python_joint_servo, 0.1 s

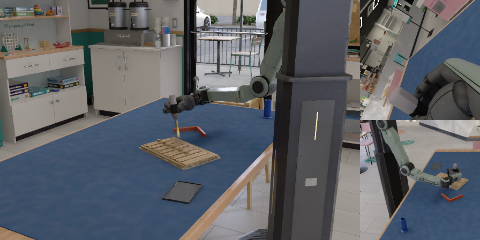R joints -43 14 68 82 -86 7, 226 493 176, -97 24 3, 22 93 -30, 22, tips 15 36 148, 30 76 150, 9 79 150, -14 52 67. Torso joints 705. Base. Camera -1552 682 637, 95 -12 -28, -12 -99 -1
arm.servo_j([-0.753, 0.238, 1.188, 1.426, -1.498, 0.125])
arm.gripper.move(0.022)
arm.move_thumb(0.015, 0.036, 0.148)
arm.move_index(0.030, 0.076, 0.150)
arm.move_middle(0.009, 0.079, 0.150)
arm.move_ring(-0.014, 0.052, 0.067)
torso.move(0.705)
base.move(0.000, 0.000, 0.000)

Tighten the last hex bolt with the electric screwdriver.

arm.servo_j([-0.752, 0.243, 1.240, 1.404, -1.484, 0.051])
arm.gripper.move(0.008)
arm.move_thumb(0.022, 0.074, 0.132)
arm.move_index(0.028, 0.056, 0.143)
arm.move_middle(0.007, 0.058, 0.140)
